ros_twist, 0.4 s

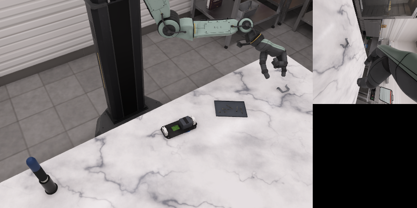R 547 477 156, 74 -30 -60, 37 93 1, 37, tips 19 17 148, 20 95 150, 8 52 90, -13 49 79. Camera 1016 -461 996, -55 34 -76, 53 85 0

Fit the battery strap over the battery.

twist: {linear: {x: 0.035, y: 0.204, z: 0.028}, angular: {x: 0.02, y: 0.01, z: 0.43}}
gripper: {position: 0.038}
thumb: {thumb_x: 0.000, thumb_y: 0.000, thumb_z: 0.000}
index: {index_x: 0.000, index_y: 0.000, index_z: 0.000}
middle: {middle_x: 0.000, middle_y: 0.000, middle_z: 0.000}
ring: {ring_x: 0.000, ring_y: 0.000, ring_z: 0.000}
